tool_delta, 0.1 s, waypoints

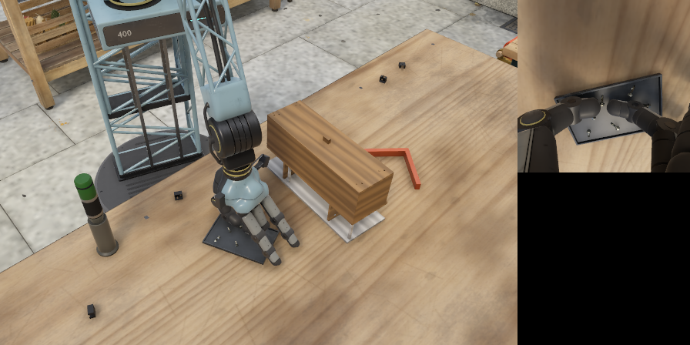R -40 869 698, 2 100 -2, 77 -3 -63, 8, tips 0 -17 158, 30 125 157, 0 14 160, -30 121 160. Base. Camera 1638, 0 71 71, 100 0 0

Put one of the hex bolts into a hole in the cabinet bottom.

R500500502500500500499t500500501i500500500m500500500r500505496 B500500500
